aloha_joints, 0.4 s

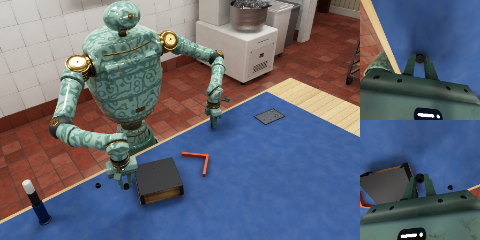R joints 69 40 -57 78 107 -120 -89, 565 -306 125, -1 0 -100, -35 -94 0, 21. L joints 40 62 -57 115 89 -98 -33, 384 310 21, 0 0 -100, 93 -36 0, 23. Torso joints 302. Base. Camera 1364 -574 1008, -67 46 -59, 59 81 -5
[0.703, 1.075, -0.996, 2.011, 1.553, -1.719, -0.572, 0.21, 1.212, 0.705, -1.001, 1.358, 1.866, -2.093, -1.555, 0.19, 0.302, 0.000, 0.000, 0.000]

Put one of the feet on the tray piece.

[0.703, 1.075, -0.996, 2.012, 1.553, -1.719, -0.572, 0.00, 1.292, 0.538, -1.032, 1.206, 1.844, -2.114, -1.525, 0.00, 0.302, 0.000, 0.000, 0.000]
